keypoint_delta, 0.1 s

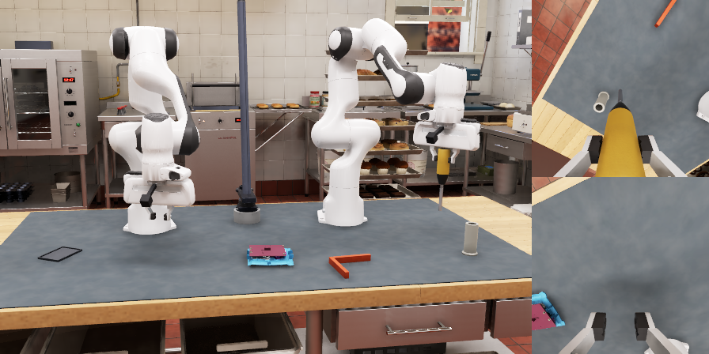R -299 442 1596, 0 100 0, -98 0 19, 30. L 545 302 1759, -5 100 -4, -74 0 67, 37. Camera 612, 0 20 98, 100 0 0

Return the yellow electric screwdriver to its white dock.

R500500500500500500500500500 L553505504508501494494500508
